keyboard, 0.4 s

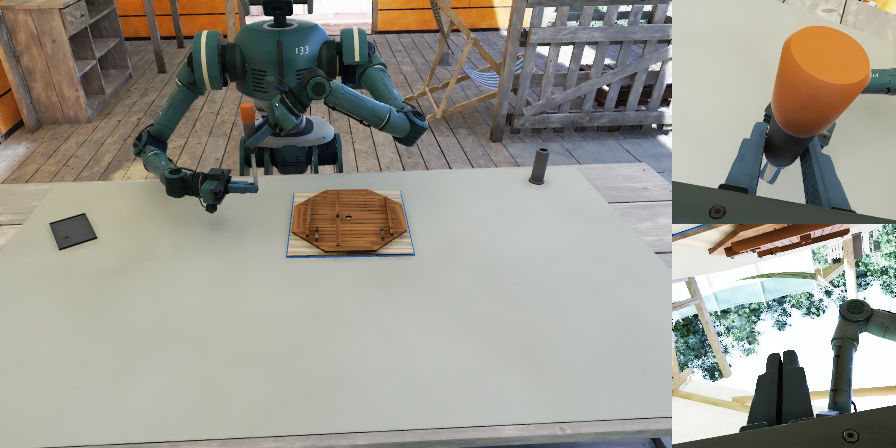R -226 664 1174, 99 0 -13, 13 0 99, 1. L -216 528 1172, -78 61 -17, -21 0 98, 29. Base. Camera 793, -1 55 83, 100 1 0

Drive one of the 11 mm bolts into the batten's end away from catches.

R> f1 z15 L> x29
